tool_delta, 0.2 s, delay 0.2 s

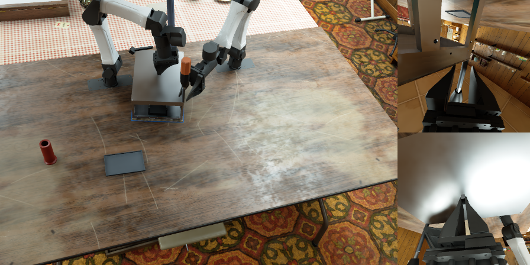R -62 1175 1259, 21 98 0, -3 1 100, 7. L 48 1169 1119, -57 11 -82, 82 1 -57, 34. Camera 2071, 7 78 63, 100 -9 0

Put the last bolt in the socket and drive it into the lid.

R500500500500500500493 L500500500500500500499
